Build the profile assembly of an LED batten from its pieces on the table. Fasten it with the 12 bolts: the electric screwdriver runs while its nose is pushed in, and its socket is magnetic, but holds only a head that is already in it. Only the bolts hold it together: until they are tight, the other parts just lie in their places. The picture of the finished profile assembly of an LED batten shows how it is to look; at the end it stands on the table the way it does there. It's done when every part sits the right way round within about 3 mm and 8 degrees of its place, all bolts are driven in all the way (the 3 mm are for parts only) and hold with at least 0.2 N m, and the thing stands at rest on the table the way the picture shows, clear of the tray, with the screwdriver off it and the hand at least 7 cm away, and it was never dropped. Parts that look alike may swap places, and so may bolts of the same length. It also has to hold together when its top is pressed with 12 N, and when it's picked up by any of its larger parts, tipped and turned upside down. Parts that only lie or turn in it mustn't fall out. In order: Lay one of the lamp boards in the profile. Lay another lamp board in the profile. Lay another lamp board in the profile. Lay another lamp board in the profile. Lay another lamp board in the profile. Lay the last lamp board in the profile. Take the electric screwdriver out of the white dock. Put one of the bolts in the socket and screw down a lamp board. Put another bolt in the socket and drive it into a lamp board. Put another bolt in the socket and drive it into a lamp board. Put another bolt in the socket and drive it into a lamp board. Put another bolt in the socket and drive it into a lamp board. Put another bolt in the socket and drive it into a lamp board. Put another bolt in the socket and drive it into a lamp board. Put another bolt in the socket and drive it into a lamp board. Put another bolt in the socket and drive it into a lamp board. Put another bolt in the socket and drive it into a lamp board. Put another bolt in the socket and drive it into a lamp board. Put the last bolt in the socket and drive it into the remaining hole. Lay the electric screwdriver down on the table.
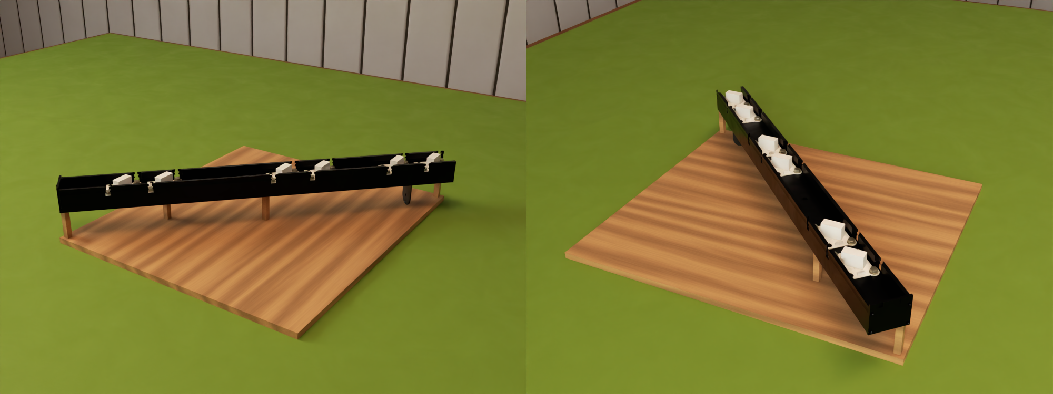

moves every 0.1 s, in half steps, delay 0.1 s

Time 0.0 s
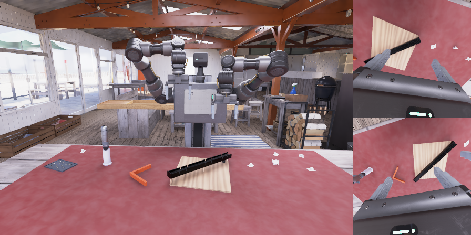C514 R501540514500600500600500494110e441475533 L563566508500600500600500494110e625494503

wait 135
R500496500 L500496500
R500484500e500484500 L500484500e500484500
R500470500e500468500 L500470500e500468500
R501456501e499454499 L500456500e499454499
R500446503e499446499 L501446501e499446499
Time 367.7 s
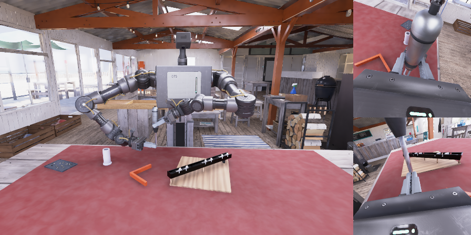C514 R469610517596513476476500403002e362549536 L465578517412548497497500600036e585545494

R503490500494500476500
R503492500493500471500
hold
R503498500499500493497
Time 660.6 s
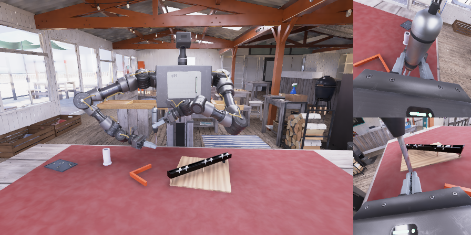C514 R468611517595523478477500403003e361546534 L465579517412547498497500600036e581574510

R501494501
R501494501
R501492501
R500492500
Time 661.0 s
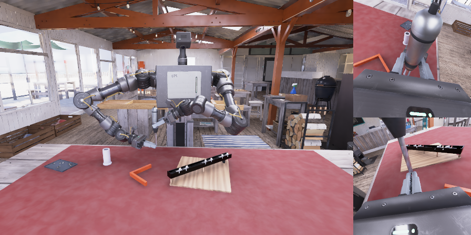C514 R468611517595523477477500403003e361545535 L465579517412547498497500600036e581574509

R500498500 L501498501500500500500
hold
hold
R500500500
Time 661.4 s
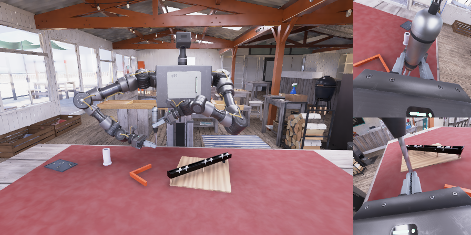C514 R468611517595523478477500403003e361546535 L465578517412547498497500600036e581574509

hold
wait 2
R500498500499500496500
R503496500497500484500
R504492499493500474500
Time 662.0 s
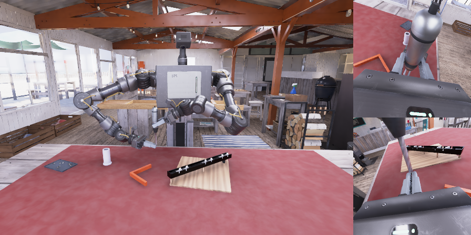C514 R468611517596516477477500403003e362547534 L465578517412547498497500600036e581574509

R504488499493502469500 L500500500
R503486500493502471500
R503486500495500480500
hold
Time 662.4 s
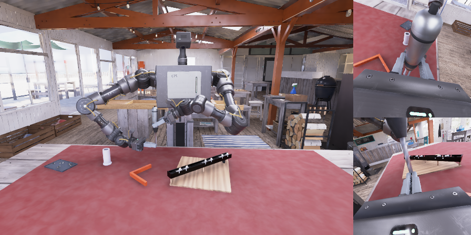C514 R469609517597501476476500403003e365554535 L465578517412547498497500600036e581574509

R501492501
R501496501
R500504500
R500506500
